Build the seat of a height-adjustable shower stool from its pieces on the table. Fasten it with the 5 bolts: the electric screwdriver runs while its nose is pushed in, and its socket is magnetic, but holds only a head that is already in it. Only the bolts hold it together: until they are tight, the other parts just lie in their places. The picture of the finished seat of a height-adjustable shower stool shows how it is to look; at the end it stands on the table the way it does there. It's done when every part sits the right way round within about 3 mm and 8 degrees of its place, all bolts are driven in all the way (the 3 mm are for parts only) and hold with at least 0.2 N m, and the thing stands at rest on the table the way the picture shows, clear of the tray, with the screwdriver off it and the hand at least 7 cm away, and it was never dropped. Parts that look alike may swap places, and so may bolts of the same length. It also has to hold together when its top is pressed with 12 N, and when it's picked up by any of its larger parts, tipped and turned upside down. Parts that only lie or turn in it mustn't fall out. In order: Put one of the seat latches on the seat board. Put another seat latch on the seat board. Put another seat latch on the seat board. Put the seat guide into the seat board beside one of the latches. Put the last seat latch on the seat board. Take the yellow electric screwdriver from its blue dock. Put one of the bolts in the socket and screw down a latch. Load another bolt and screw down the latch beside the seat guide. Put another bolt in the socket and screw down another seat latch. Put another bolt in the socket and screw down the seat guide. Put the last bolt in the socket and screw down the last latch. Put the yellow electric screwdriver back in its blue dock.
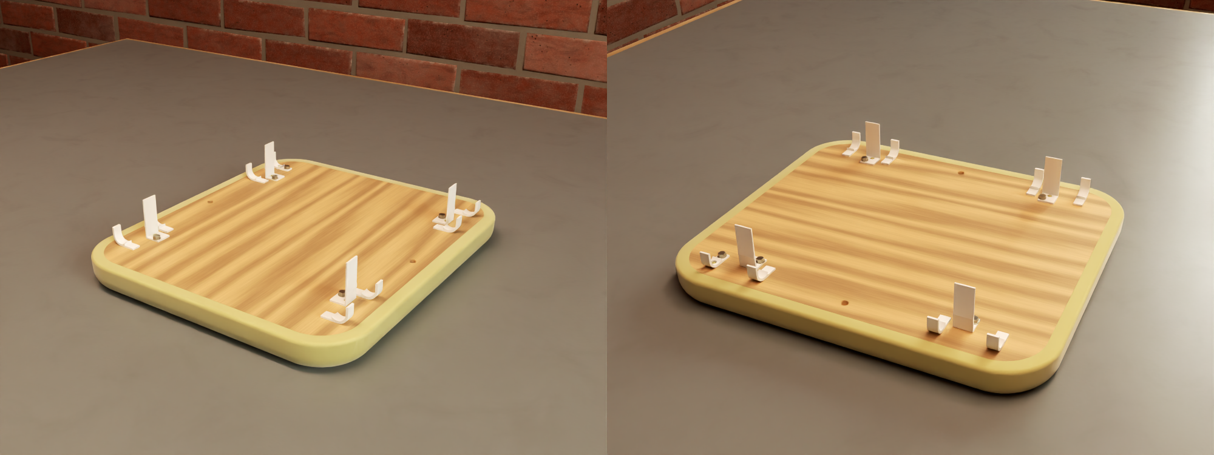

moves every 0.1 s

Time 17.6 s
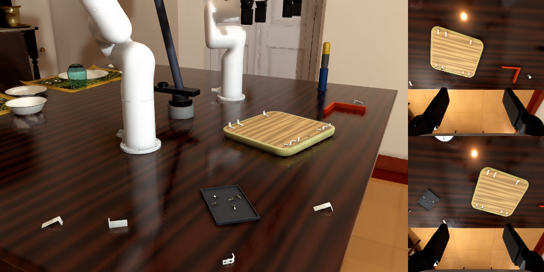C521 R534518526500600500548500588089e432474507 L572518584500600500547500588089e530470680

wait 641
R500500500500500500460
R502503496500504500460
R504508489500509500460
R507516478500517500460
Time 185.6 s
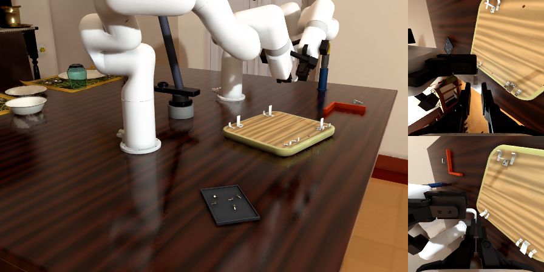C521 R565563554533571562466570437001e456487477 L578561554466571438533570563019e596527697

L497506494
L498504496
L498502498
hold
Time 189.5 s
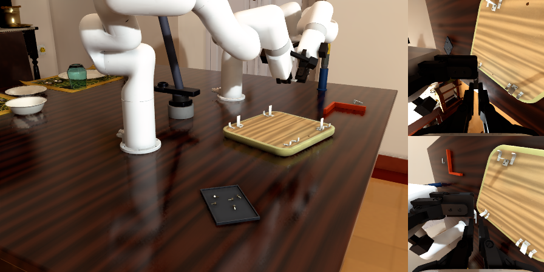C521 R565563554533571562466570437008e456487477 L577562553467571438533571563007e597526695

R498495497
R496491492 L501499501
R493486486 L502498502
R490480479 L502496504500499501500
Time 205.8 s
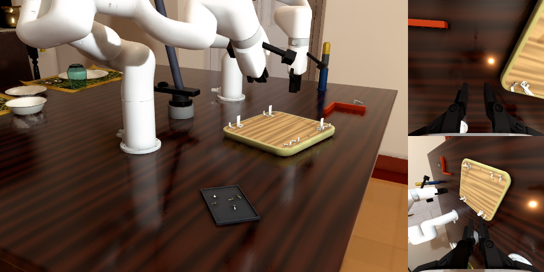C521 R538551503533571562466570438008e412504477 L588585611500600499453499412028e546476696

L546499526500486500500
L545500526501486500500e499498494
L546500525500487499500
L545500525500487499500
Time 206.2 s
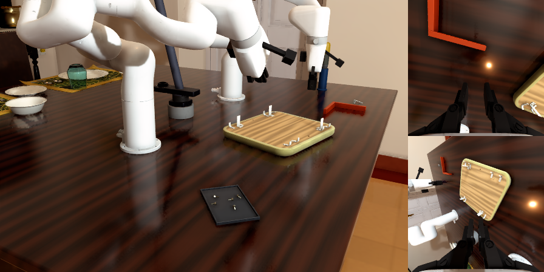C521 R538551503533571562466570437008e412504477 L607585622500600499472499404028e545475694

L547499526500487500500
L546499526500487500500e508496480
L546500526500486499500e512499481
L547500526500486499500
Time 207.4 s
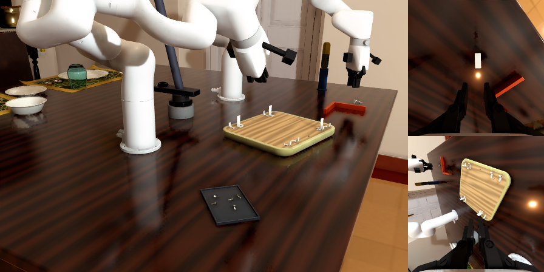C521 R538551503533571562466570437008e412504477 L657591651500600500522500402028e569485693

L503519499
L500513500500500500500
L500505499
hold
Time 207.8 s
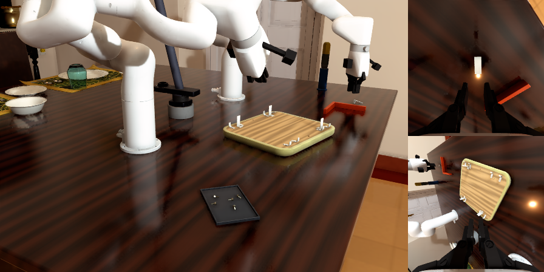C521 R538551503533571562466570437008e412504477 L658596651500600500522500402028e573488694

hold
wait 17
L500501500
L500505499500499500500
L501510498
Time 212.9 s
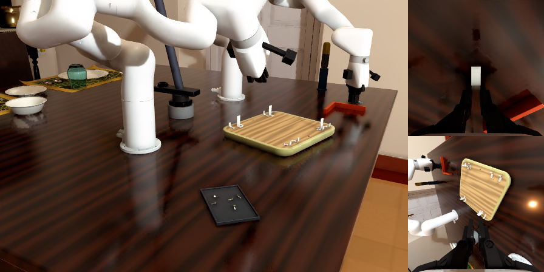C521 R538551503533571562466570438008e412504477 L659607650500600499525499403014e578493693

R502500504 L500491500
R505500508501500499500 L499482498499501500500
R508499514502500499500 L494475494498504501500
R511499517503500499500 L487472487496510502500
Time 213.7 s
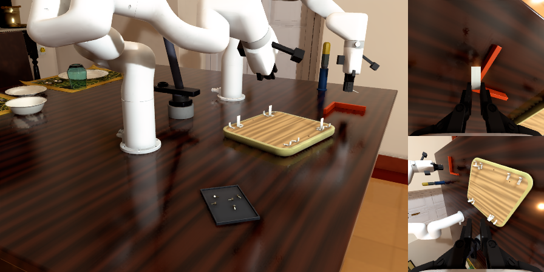C521 R547550516535567566468575441014e418502473 L644591634494599485486484402014e569486697

R513499521503501498500 L460489459485530502500
R513499521503501498500 L460488458484530501500
R514499521503500498500 L461487458484529499500
R514499521503500498500 L461487459484528498500
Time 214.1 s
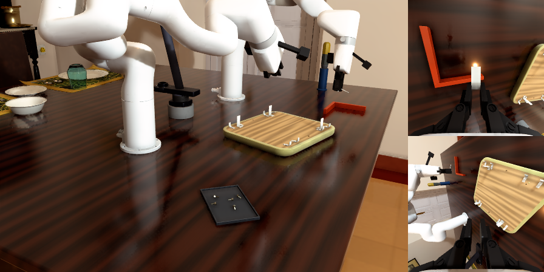C521 R552550525537563569470578445014e425501470 L628586617485594469447465423014e567490705

R513499521 L462486460483528496500
R513499520502500498500 L461486460483528495500
R513499521503500498500 L462486459482527494500
R513500520503501498500 L461486459481526494500
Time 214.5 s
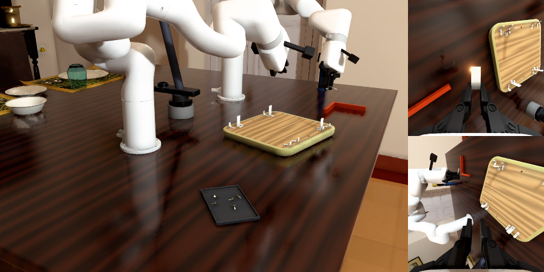C521 R558549534538559571472581448014e432500468 L611580599476586454419456461014e570498713

R512500520502501498500e518501494 L462486460481525493500
R511502517502500499500 L461487460481524491500
R509504515502500499500 L461487458479524489500
R508506513 L461487459479523489500e522530498
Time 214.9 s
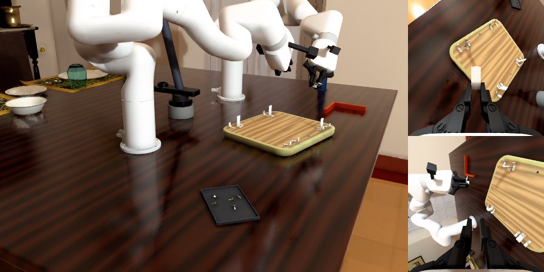C521 R562550541539557572473582450014e440500466 L595574582469574441407464504014e577508715

R506509512 L461486459478522488500
R506508510 L462486460478520487500
R505508509 L464487463479518487500
R505507508 L468488467482515489500
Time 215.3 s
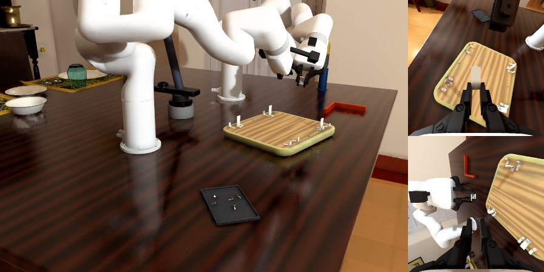C521 R565554545539557573473582450014e446499466 L580568565463561430409489539014e587519710

R503505507 L475491475486511492500
R503503503 L486495486491506495500
R501501502 L496498494
L498500498499501499500
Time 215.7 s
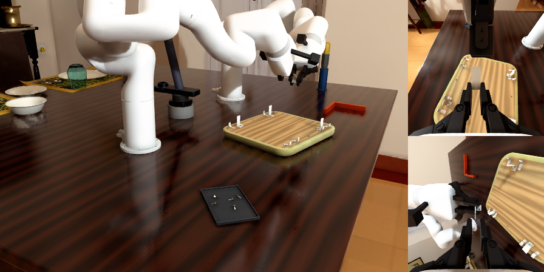C521 R565555547539557572473582450014e448499466 L574566559460556427412499547014e591523705

hold
hold
L501500500
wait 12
R501501502
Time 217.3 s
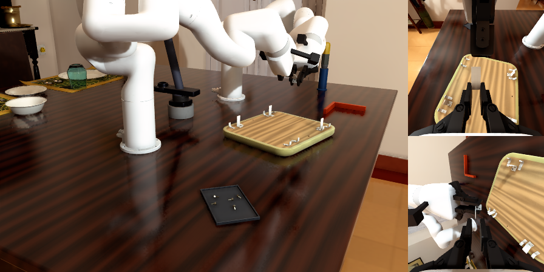C521 R565555547539557572473582450014e448499466 L575566559461556427412500547014e591522705

R503503505
R505506508500499500500
R506508510
R505508509
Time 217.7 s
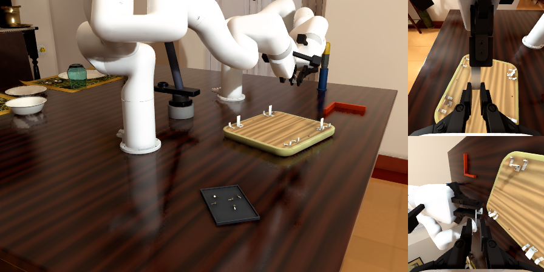C521 R567558550538557573474582450014e453499466 L575566559461556427412500547014e591522705

R503506508499500500500
R503504505
R502502505
R501502501
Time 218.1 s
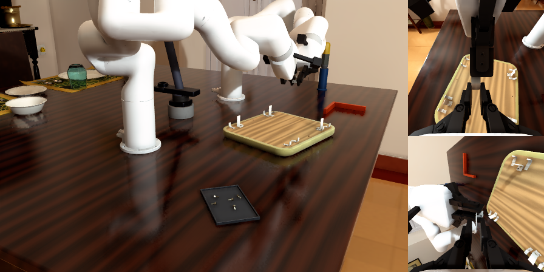C521 R569559552538557572474582449014e456498467 L575566559461556427412500547014e591522705

hold
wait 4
R500500500500500500486
hold
hold
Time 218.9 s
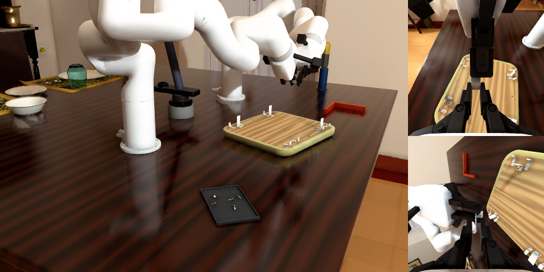C521 R568559552539557572474582449012e456498467 L575566559461556427412500547014e591522705

hold
hold
R500500500
hold
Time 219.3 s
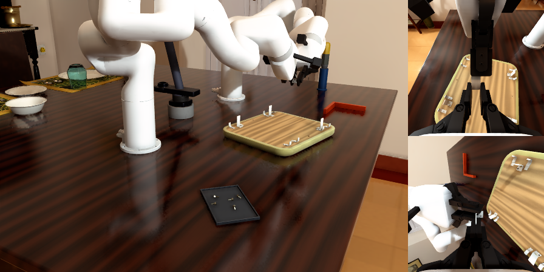C521 R569559552539557572474582449001e456498467 L575566559461556427412500547014e591522705

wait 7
L500500500500500500518
hold
hold
hold
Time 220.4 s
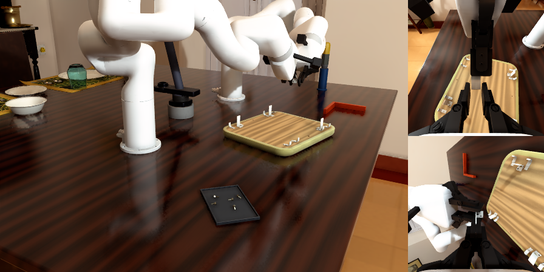C521 R568559552539557572474582449000e456498467 L575566559461556427412500547025e591522705

hold
hold
hold
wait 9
L500500501
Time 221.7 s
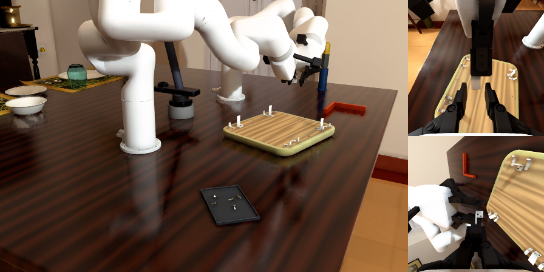C521 R568559552539557572474582449000e456498467 L575566559461556427412500547032e591522705

L502498503
R500499499 L504495506
R499499498 L507490512
R498498497500500501500 L510486519
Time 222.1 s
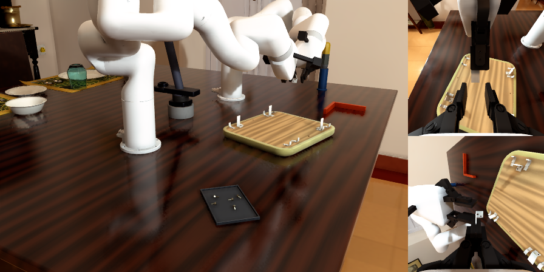C521 R568559552538557572474582449000e456498467 L577563563461556427412500547032e590523709

R497497495500501502500 L515483527501500500500e484512528
R497497491500502504500 L517482533502500500534
R497500487499506510500 L520485539505499500500
R498503484498511516500 L522488546507499499500
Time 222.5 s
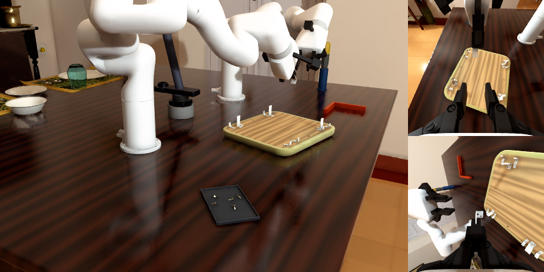C521 R567558548537562569462578451000e452495469 L584557578462559429411498546034e581527721

R498507485498515521500 L522493548509499498500e471500526
R500511484497519525500 L523495551511498498500
R500513484496521525500 L522496551511498498500
R500513484496521524500 L522496550511498498500e473495516
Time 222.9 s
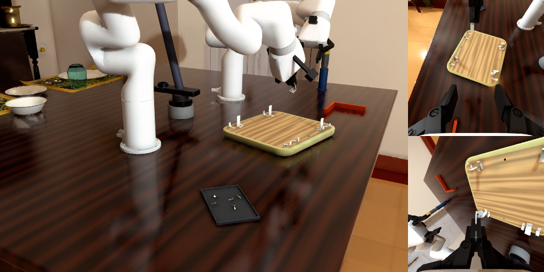C521 R567563541531577557426556464000e452483483 L593554599467570437410495542067e567526732

R499513484495523523500 L523496551511497498500
R500513483494524522500e510480542 L523496552511497498500
R500513485494525521500 L524496553511497498500
R500513482493526519500 L523496551511498498500e481490505
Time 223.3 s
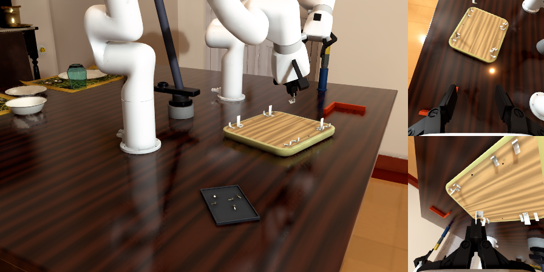C521 R567569534522589541404527492000e457474500 L602553621472579446407492537066e556523737

R500512483492527518500 L524495552511497498500
R499513483492527517500 L523496552511497498500
R500513484491528516500 L524496552511497497500e486487500
R500513484490528514500 L523496549511497497500
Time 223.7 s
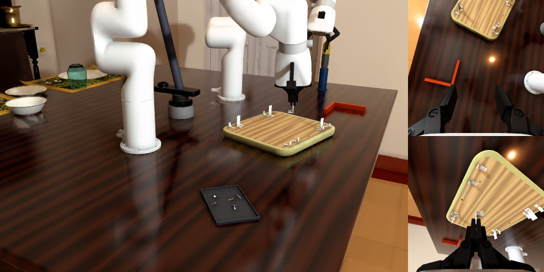C521 R567574527512597522405505530000e463471521 L612551643477587457406491532066e548519738

R500512484489528513500e519506556 L524495551511496497500e490488498
R500513483489528511500 L523496551511496497500
R500514487490525509500 L524496553511496497500
R500518488491521507500 L523496552511497497500e494488496
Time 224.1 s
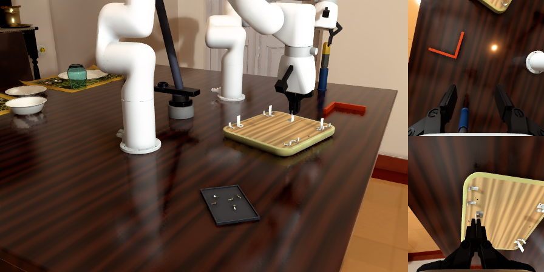C521 R567580521502600504423499564000e471474542 L621549665484594469403491525066e543514737

R500521492494513504500 L523497551510497497500
R499522495497507502500 L524497552510496496500
R499518497 L523495552510496496500e496490496
R500513500 L522495551510496496500
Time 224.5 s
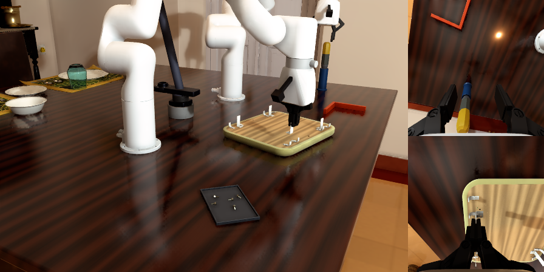C521 R567588519499600500429500571000e477479550 L630547687490598481402494519066e541510736

L522496551510496496500
R500502500 L522496550510496495500e501493496
L522496548510496495500
L521496545509496496500
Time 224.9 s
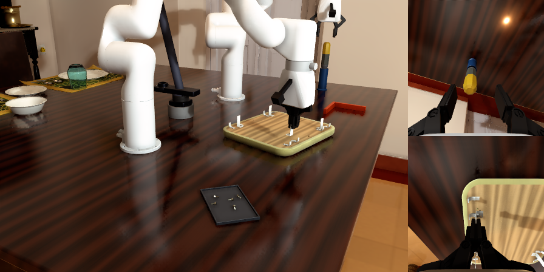C521 R567589519500600500429500571000e478479550 L639546708497600494401497512066e541507734

L515497532507497497500
L511498522505498497500
L505499510
L502499503
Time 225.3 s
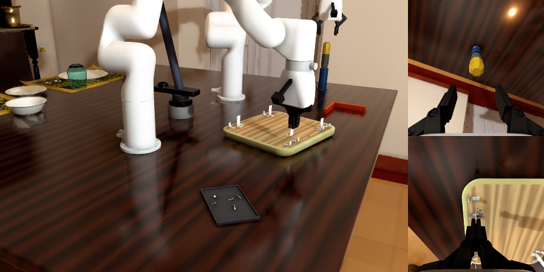C521 R567589519500600500429500571000e478479550 L643545716500600499400500510066e542505733

hold
hold
hold
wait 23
R500502500
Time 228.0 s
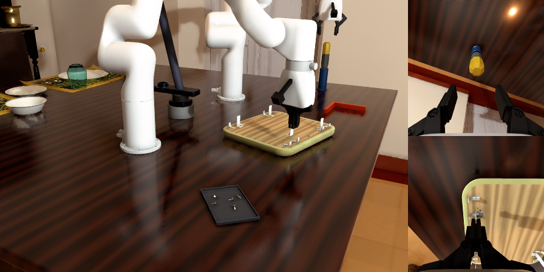C521 R567589519500600500429500571000e478479550 L643545716500600500400500510066e542505733

R500505500500501500500
R500508500
R500509500499500500500
R499508500
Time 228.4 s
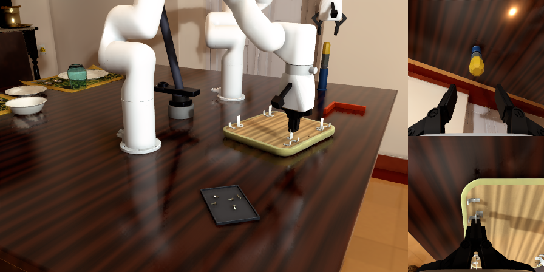C521 R567592519499600499430500571000e480480551 L643545716500600500400500510066e542505733

R499506500
R500503499
R501501501500500499500
hold
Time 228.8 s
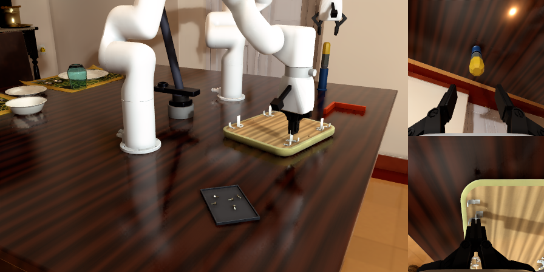C521 R567594519500600499430501571000e480481552 L643545716500600500400500510066e542505733

hold
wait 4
R499501500
hold
R499502500
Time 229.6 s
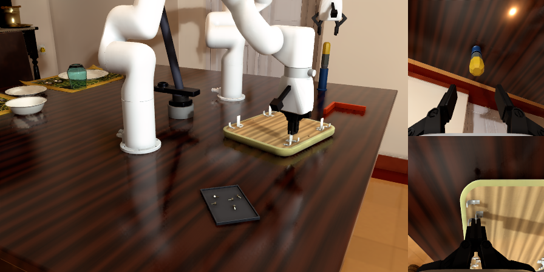C521 R566594519500600499430501571000e480481552 L643545716500600500400500510066e542505733

R500502500
R500503500
R500502500
R500502500
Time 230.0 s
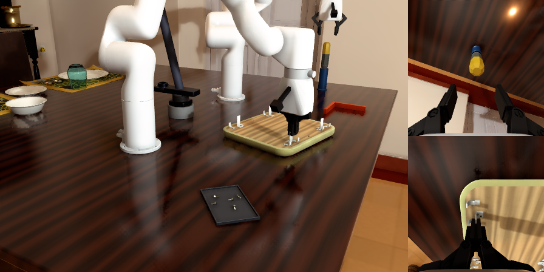C521 R566595519500600499430501571000e481481552 L643545716500600500400500510066e542505733

R500502499
R500502500
R500500500
hold
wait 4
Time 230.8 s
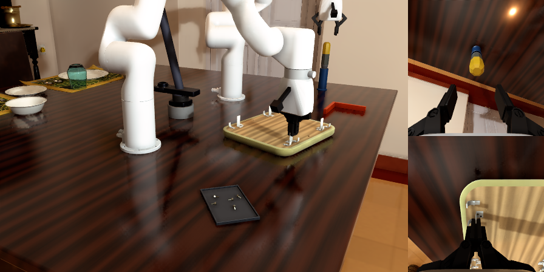C521 R567595519500600499430501571000e481481552 L643545716500600500400500510066e542505733

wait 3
R500500500500500500514
hold
hold
R500500500500500500506
hold
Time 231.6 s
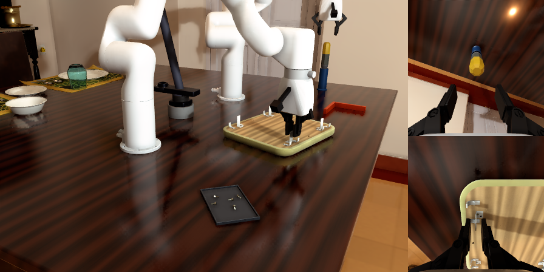C521 R567595519500600499430501571021e481481552 L643545716500600500400500510066e542505733

hold
hold
hold
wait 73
R500499500500500500508 L500502499
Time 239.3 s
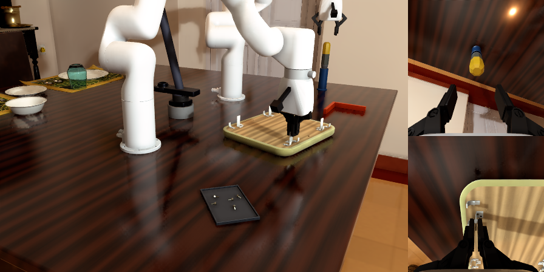C521 R567595519500600499430501571006e481481552 L643545716500600500400500510066e542505733

R500496500 L499506497
R500491500 L498512494500499500500
R500485500 L499519490500498500500
R500480500 L499523489
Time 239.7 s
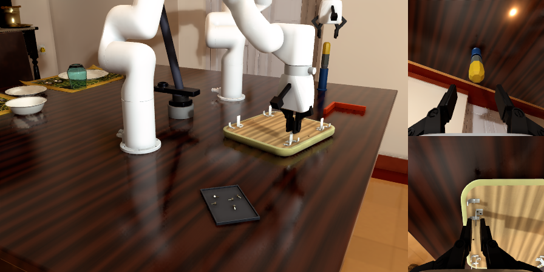C521 R566591519500600499430501571013e479480551 L643549713500600500400500508066e541506734

R500474500 L499524490500499500500
R499475500 L499521495
R500480500 L499519497
R500487500 L499518500
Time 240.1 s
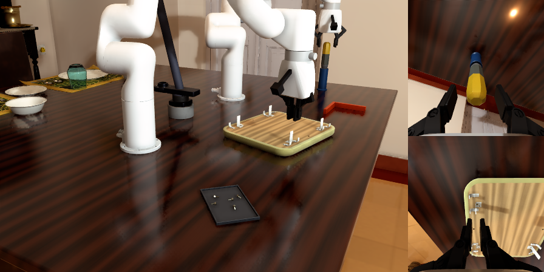C521 R566582519501600499430501571014e473476547 L642559710499600500400499507066e540509735

R501493500500500501500 L500516500e499509505
L500516500
L501512501
L501506499
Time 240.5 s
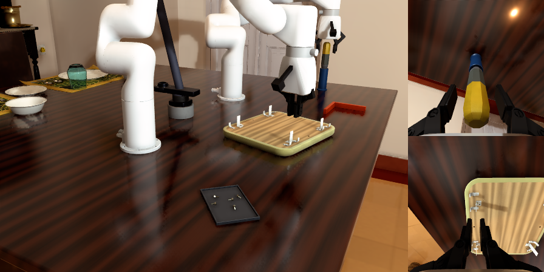C521 R566580519500600499430501571014e473476547 L642565710500600500400500507066e540512737

L500503500
hold
hold
hold
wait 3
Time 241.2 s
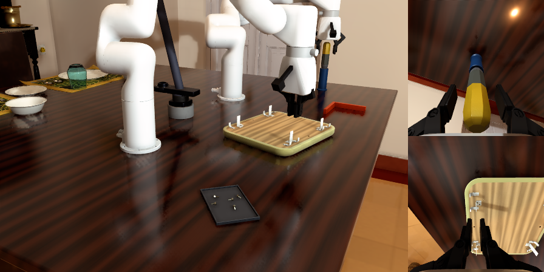C521 R566580519500600499430501571014e473476547 L642566710500600500400500507066e540512737

L500500500500500500460
L500500500500500500460
L500500500500500500460
L500500500500500500460
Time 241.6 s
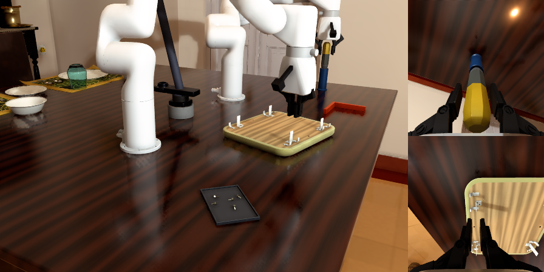C521 R566580519500600499430501571014e473476547 L642566710500600500400500507044e540512737

L500500500500500500460
L500500500500500500460
hold
hold
